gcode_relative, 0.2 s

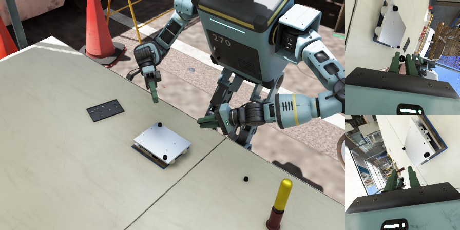R 494 -93 162, 50 77 -40, -33 -25 -91, 29. L 477 137 154, 39 -81 -43, 14 -41 90, 16. Base. Camera 1340 746 1136, -56 -49 -67, -66 75 0

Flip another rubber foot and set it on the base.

T1 G91 G1 X-0.7 Y8.6 Z1.9 A3.6 B2.6 C-0.9 S28.5
T2 G91 G1 X0.6 Y-14.8 Z2.4 A-2.1 B2.2 C1.8 S10.4
